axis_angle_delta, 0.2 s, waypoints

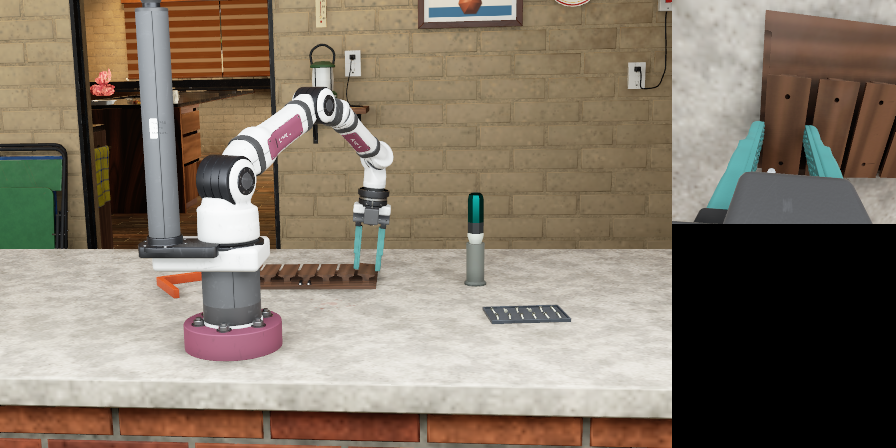R 483 -199 33, -1 10 -99, -3 99 10, 36. Camera -1460 -347 487, 98 11 -18, 11 -99 -2

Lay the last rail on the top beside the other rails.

position: 0.0 0.0 -0.1; gripper: 5.1
